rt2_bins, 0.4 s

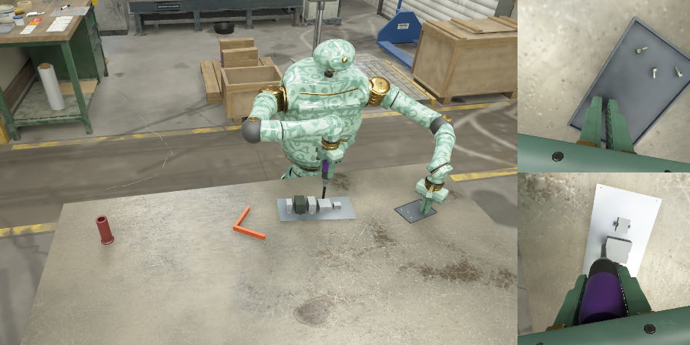R 418 -83 172, 0 0 -100, 96 29 0, 37. L 545 313 19, 0 0 -100, -83 -56 0, 7. Base. Camera 1588 -602 1090, -79 17 -59, 20 98 1

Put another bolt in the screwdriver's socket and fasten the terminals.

0 128 128 125 128 128 128 208 128 127 125 128 128 128 235 128 128 128
